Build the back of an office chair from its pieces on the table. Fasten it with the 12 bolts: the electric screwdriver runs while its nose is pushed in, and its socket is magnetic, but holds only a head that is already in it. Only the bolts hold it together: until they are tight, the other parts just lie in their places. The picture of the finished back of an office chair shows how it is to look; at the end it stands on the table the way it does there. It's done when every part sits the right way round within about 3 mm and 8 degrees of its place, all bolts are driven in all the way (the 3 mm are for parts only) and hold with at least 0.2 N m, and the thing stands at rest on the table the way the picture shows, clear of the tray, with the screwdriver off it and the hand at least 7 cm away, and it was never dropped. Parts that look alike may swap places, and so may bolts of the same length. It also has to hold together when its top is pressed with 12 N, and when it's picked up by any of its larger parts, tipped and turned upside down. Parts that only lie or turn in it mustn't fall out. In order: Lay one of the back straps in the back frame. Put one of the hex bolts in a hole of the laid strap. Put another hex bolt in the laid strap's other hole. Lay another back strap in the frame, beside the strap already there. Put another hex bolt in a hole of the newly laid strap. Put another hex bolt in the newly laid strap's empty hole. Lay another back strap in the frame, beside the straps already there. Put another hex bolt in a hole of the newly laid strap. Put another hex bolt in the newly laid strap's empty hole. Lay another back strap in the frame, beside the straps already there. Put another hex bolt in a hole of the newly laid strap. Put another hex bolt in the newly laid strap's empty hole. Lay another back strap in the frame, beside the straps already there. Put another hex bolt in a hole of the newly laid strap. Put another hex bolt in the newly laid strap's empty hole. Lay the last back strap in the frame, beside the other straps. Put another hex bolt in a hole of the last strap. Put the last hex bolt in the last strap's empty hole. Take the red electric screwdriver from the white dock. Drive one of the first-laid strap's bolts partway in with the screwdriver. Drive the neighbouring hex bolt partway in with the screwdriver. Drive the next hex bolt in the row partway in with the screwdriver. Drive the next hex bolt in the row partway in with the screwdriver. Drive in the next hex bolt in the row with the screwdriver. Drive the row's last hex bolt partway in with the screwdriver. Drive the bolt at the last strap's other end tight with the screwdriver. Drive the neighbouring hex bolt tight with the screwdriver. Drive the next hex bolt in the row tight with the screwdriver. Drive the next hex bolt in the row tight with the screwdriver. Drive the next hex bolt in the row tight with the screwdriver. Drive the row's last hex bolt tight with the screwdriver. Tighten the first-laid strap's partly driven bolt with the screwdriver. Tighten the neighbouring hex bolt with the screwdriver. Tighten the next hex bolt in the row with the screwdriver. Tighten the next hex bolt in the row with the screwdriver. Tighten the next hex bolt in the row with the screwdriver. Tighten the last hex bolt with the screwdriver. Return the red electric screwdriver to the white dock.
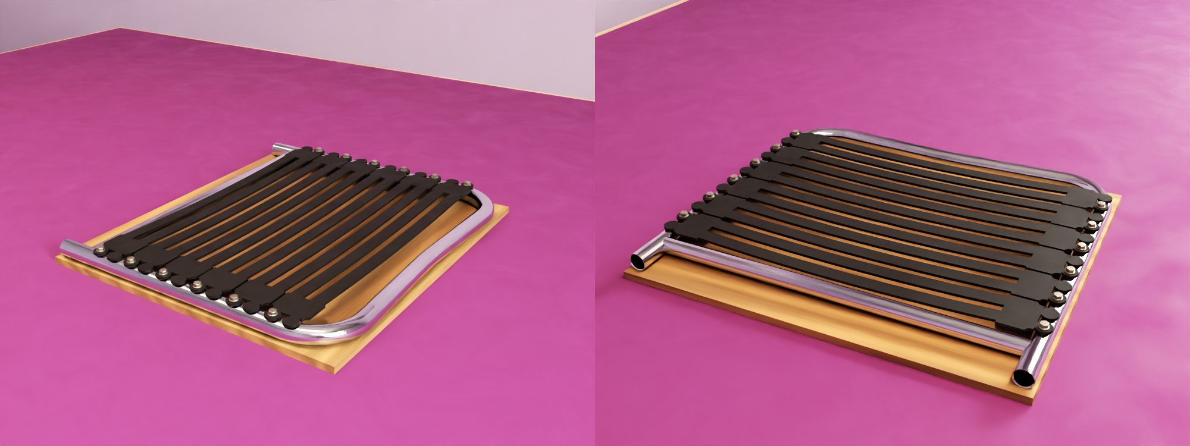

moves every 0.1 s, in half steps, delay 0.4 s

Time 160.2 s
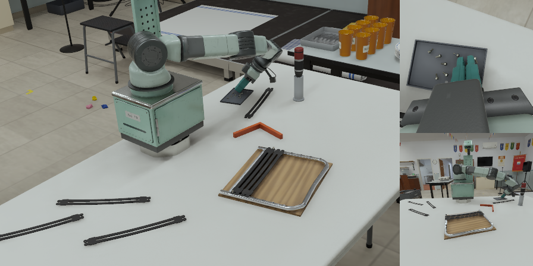C528 R527746806437577511518500598006e528669733

R519478436495546489500
R522480428493552489500e518430385
R522484428492554489500
R522488428492554489500
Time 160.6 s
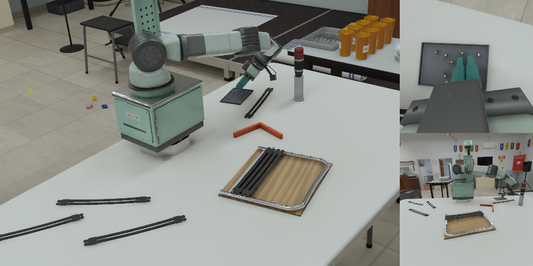C528 R529741801443580519533501595006e535659718

R521490424491554491500
R522492418489556492500
R520492418487554494500
R518494418487554494500
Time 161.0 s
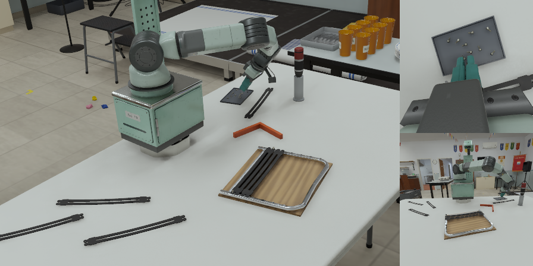C528 R533738788458585533562501578006e537647701

R518498416487554494500
R516500415484554496500
R512500413484554498500
R510500415486554500500
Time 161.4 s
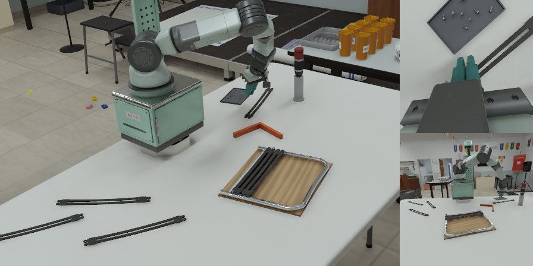C528 R537736772478589539588501548006e534629690

R510500413486554500500
R509498410484554502500
R504500414485552504500
R503502411485554504500
